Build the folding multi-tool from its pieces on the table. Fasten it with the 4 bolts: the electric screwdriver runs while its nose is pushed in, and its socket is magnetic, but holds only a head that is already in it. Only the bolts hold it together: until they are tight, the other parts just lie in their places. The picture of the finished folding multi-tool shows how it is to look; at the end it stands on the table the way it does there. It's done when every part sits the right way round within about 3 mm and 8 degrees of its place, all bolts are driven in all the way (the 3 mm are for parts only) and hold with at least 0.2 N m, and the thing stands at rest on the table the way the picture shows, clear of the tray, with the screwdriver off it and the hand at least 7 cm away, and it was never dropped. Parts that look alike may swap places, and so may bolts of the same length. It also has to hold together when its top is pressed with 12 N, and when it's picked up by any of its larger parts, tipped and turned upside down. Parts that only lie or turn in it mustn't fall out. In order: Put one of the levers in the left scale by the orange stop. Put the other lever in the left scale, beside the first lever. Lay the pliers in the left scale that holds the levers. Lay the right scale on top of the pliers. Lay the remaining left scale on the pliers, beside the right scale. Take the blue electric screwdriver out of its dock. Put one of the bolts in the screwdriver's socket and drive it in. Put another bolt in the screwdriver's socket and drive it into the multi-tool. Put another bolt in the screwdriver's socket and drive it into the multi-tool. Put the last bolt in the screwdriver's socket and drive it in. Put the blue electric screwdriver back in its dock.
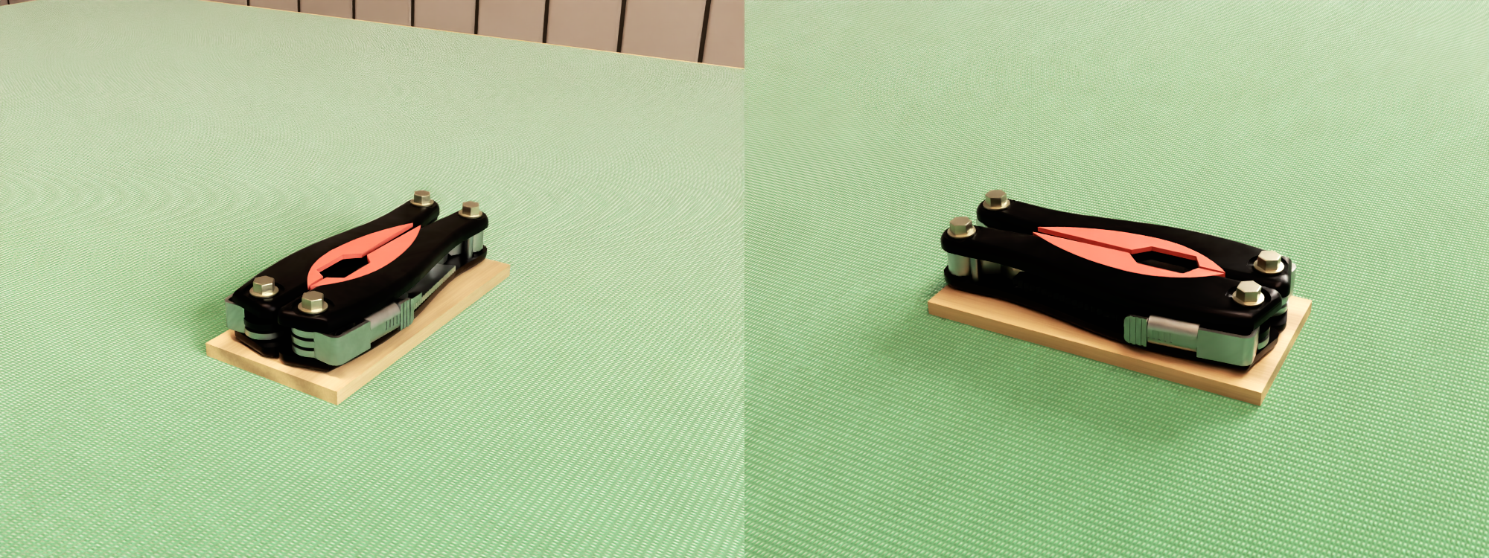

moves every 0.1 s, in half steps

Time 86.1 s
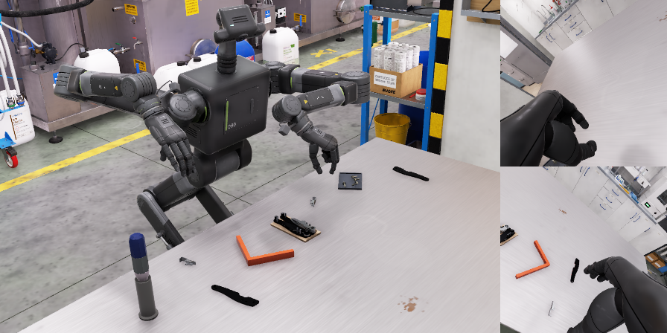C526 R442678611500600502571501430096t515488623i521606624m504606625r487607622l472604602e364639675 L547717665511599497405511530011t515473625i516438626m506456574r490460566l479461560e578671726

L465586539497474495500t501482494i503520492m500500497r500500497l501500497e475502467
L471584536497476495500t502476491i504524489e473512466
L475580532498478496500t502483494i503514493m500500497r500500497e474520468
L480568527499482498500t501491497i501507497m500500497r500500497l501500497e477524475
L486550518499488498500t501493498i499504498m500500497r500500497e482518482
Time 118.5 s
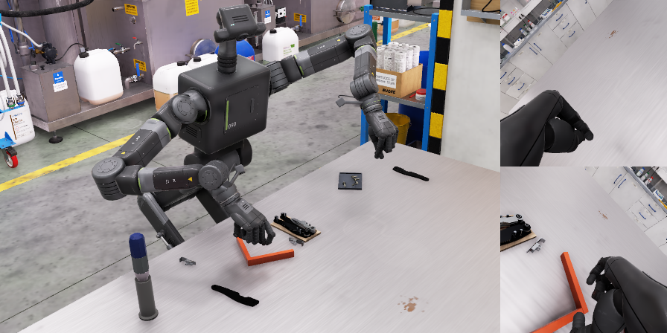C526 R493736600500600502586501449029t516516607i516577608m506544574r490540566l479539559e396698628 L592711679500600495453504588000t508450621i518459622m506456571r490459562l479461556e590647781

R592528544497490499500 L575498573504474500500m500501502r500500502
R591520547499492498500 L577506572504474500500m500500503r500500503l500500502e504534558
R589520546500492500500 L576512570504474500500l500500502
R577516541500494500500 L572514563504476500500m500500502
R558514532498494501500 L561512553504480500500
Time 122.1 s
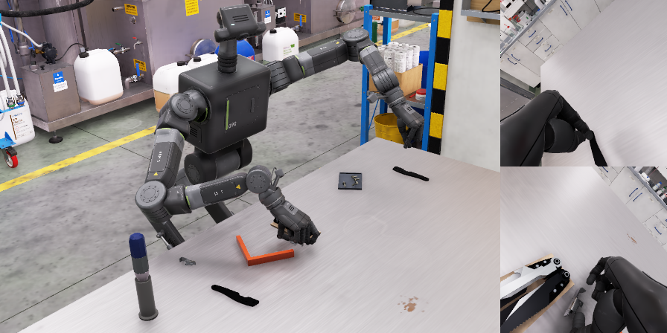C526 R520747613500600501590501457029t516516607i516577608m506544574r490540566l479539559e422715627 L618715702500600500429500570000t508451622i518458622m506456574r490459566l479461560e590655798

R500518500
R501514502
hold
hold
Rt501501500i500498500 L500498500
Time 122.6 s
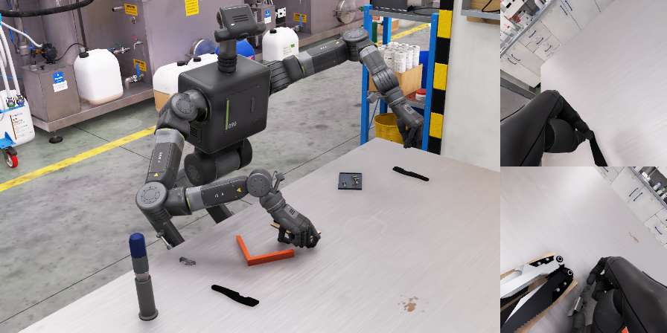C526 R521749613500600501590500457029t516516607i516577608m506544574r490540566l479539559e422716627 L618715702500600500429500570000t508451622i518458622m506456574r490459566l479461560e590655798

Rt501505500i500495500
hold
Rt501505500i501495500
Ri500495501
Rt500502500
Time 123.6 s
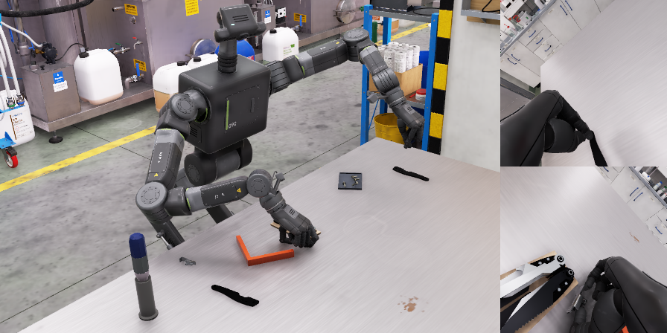C526 R521749614500600501590501457018t516523606i518569607m506544572r490540563l479539557e422716627 L618715702500600500429500570000t508451622i518458622m506456574r490459566l479461560e590655798

Rt500503500i500496500m500500497r500500497l501501498
Rm500500497l500500498
Rt500503500i500497500m500500497r500500497l500500498
Rt500503500i500497500m500500497r500500497l500500498
Rt501503499m500500497l500501498
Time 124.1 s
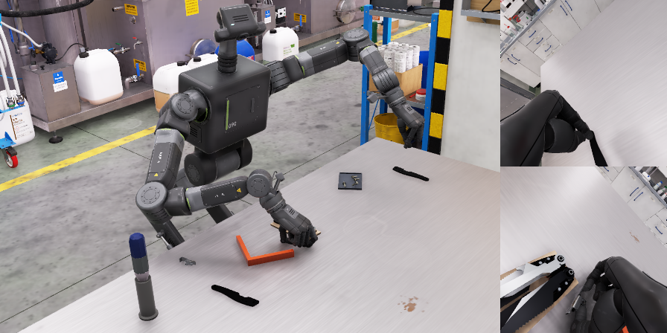C526 R521749614500600501590501457014t517526606i518565607m506544567r490540559l479540554e422716627 L618715702500600500429500570000t508451622i518458622m506456574r490459566l479461560e590655798

Rt501503499i501496499m500500497r500501498
Rt501503499m500501498l500501499
Rt500503499
Rr499501499
Ri500496499
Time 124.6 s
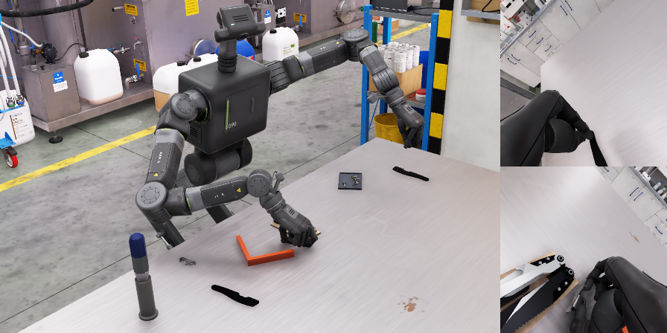C526 R521749614500600501590501457013t518527606i518565607m506545565r490541558l478541553e422716627 L618715702500600500429500570000t508451622i518458622m506456574r490459566l479461560e590655798

Rr499501499
hold
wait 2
R500494500
R500486500
R504474498500496500500
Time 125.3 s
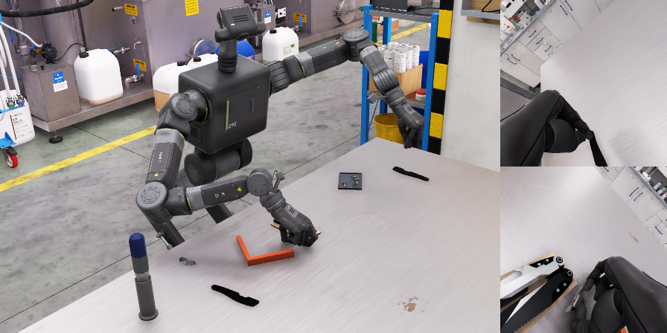C526 R521748614500600501590501457013t517527606i517565607m506545565r490542557l478541552e422716627 L618715702500600500429500570000t508451622i518458622m506456574r490459566l479461560e590655798

R506466495502492499500
R514464489502484499500
R520468482502476499500t499502499
R528474475502470499500
R532480474504466498500
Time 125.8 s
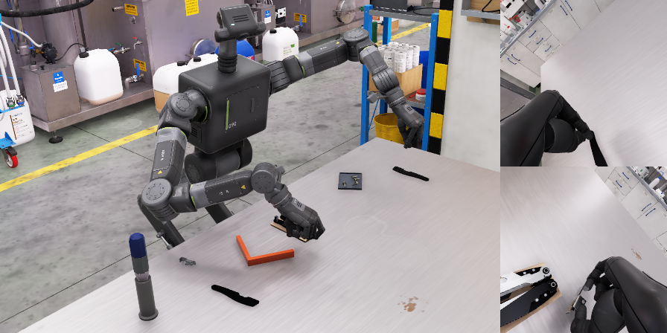C526 R526741609499600503597501475013t517527607i517565607m506545565r490542557l478541552e427712624 L618715702500600500429500570000t508451622i518458622m506456574r490459566l479461560e590655798

R534488470504464498500
R534494468502464499500
R534500468502462499500
R536504469502462499500
R536510469504464498500
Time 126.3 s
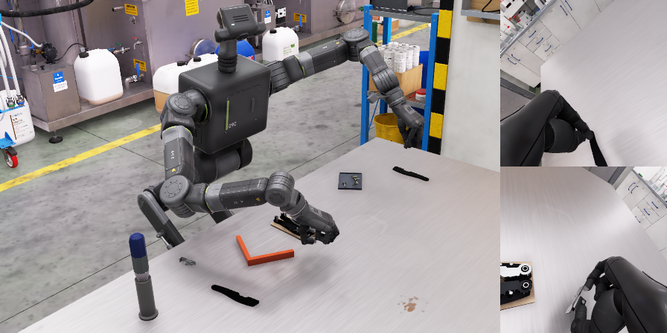C526 R535741601499600506600501508013t517527607i517565607m506545565r490542557l478541552e441709623 L618715702500600500429500570000t508451622i518458622m506456574r490459566l479461560e590655798

R535512472504464498500
R527516478502468499500
R523520482500472500500
R514526487500480500500
R507524492499488498500e528498502
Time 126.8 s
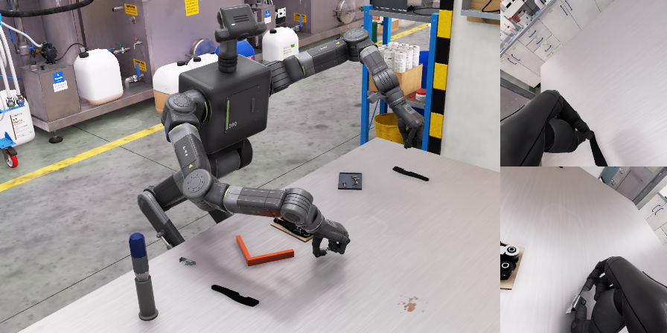C526 R542746596497600507595500531013t517527607i517565607m506545565r490542557l478541552e457706625 L618715702500600500429500570000t508451622i518458622m506456574r490459566l479461560e590655798

R501520497499494498500
R498512501
R499504503
hold
hold
hold
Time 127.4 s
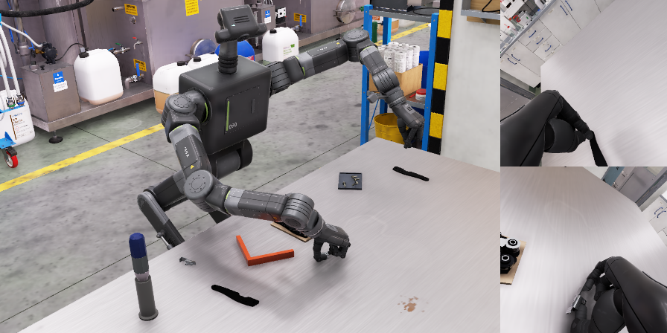C526 R542749596498600507594500533013t517527607i517565607m506545565r490542557l478541552e458707625 L618715702500600500429500570000t508451622i518458622m506456574r490459566l479461560e590656798

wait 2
Rt500501499i500498499
Rt500499500i500500501
Ri500501500
Rt500498500i500502500
Rt500497500i500502499
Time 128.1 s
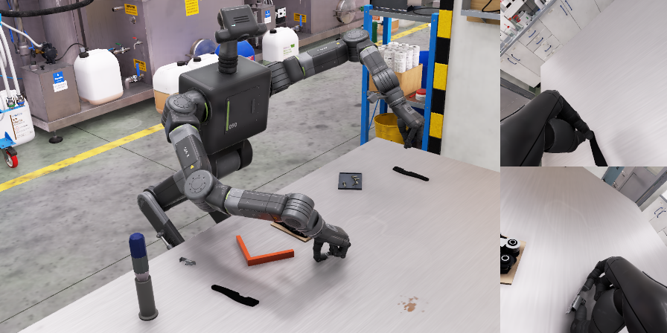C526 R542749596498600507595500533015t517526607i517567608m506545565r490542557l478541552e458707625 L618715702500600500429500570000t508451622i518458622m506456574r490459566l479461560e590656798

Rt499496500i499504500
Rt499492501i499509500m500499504r500500502l500500502
Rt499492500i499509500m500500506r501497503
Ri499507500m500500506r500499506l501498504
Rt499496500m500500505r500499505
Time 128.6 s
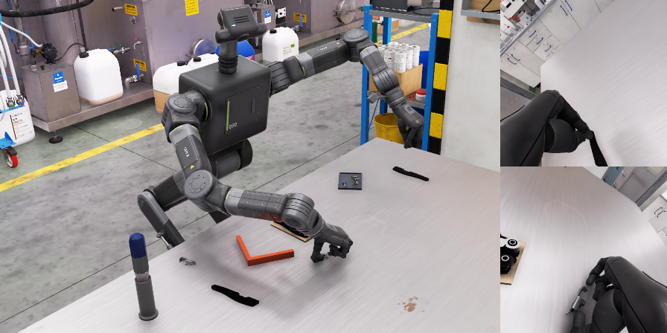C526 R542749596498600507595500533028t516517607i516577607m506544570r490540561l478541555e458706625 L618715702500600500429500570000t508451622i518458622m506456574r490459566l479461560e590656798

Rt500498500m500499504r500500504l500500503
Rl500500502
Rr500500502l500500502
Rt501500500
hold
Rl500500501
hold
hold
hold
hold
hold
Rt501500500
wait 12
Rt500499500
hold
hold
hold
hold
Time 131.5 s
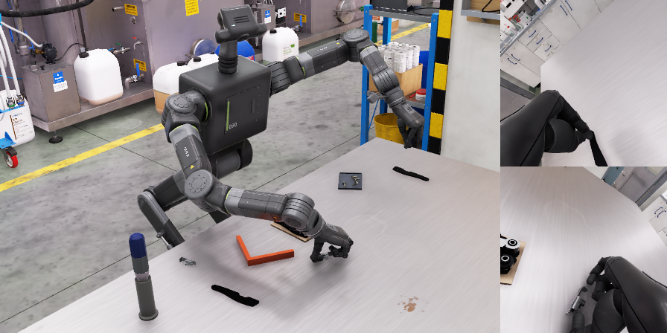C526 R542749596498600507595500533030t516516607i516578608m506543574r490540566l478540559e458706625 L618715702500600500429500570000t507451622i518458622m506456574r490459566l479461560e590656798

Rt499500500
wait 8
Rt501500500
hold
hold
hold
hold
hold
Rt499500500
hold
hold
hold
hold
hold
hold
hold
Rt501500500
hold
hold
hold
R499494503
R499490503
R499480503500502500500
R499472503500506500500t499500500
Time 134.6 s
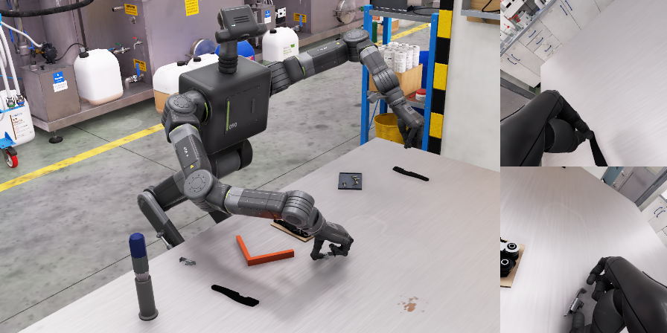C526 R542746596498600507595500532029t516516607i516578608m506543574r490540566l478540559e458706624 L618715702500600500429500570000t507451622i518458623m506456574r490459566l479461560e590656798

R499468503500512500500t500505499i501495500
R497472504500520500500
R497480504500528500500i501495500
R496488502498534501500t500503500i500495500
R496492502498536501500
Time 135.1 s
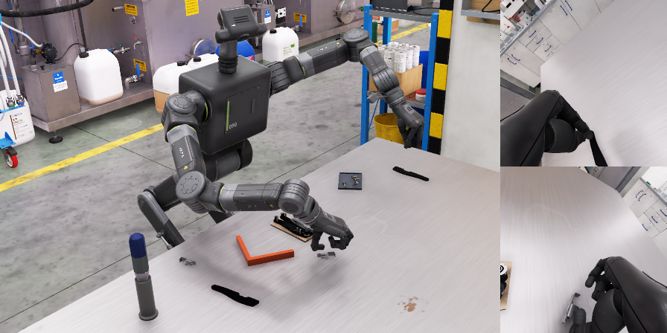C526 R542742597499600506599501510021t516521606i517571608m506543574r490540566l478540559e452707623 L618715702500600500429500570000t507451622i518458623m506456574r490459566l479461560e590656798

R494496501498538501500
R495496503498538501500t501502500
R496496500498538501500
R496496502500538500500t500499500i500499500
R495498503500540500500t500501500i501497499m500500499r500500499l501500499e483502497
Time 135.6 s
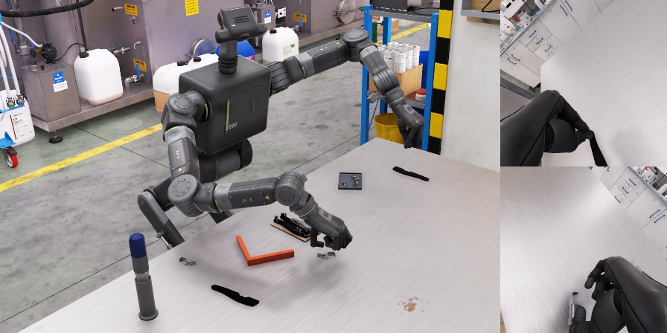C526 R541741597500600506597501477018t517523606i517569608m506543574r490540566l478540559e446709623 L618715702500600500429500570000t507451622i518458623m506456574r490459566l479461560e590656798

R493498503498538501500i500501500m500500501r500500501l501500500 Le498492496
R493498503498538501500i500501500
R495498503498538501500m500500501r500500501
R496496502498540501500
R495498504499538503500
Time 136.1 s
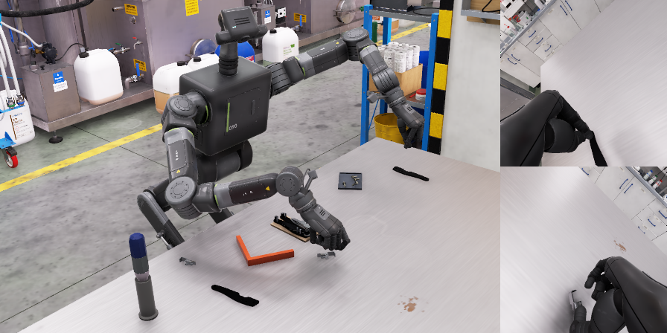C526 R541741598501600504584502445017t517525606i517569607m506543575r490540566l479539559e444710623 L618715702500600500429500570000t507451622i518458623m506456574r490459566l479461560e590655798

R495498503498538501500
R495500503498538501500
R495500503498538501500
R495500503498538501500
R496498502498538501500e521498507
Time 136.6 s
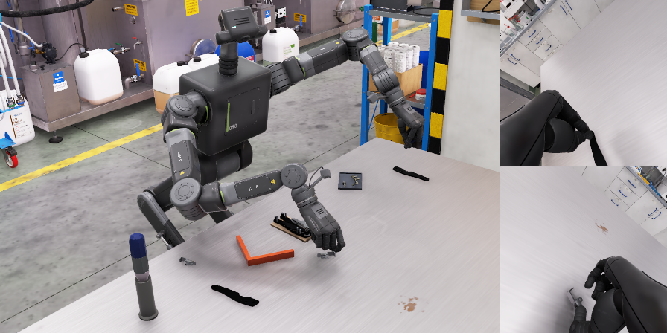C526 R540742598501600503561501421017t517525606i517569607m506543575r490540566l479539559e447712624 L618715702500600500429500570000t507451622i518457623m506456574r490459566l479461560e590655798

R496500502500538500500
R496498502498538501500
R494506501499538503500
R498502501499536503500
R497504499498532501500
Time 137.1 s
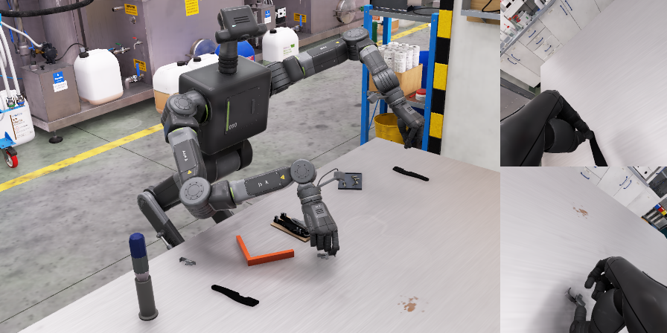C526 R540742598501600502532501405017t517525606i517569607m506543575r490540566l479539559e453713626 L618715702500600500429500570000t507451622i518457623m506456574r490459566l479461560e589654798

R496506502498526501500
R496508502500518500500
R498508501500510500500
hold
hold
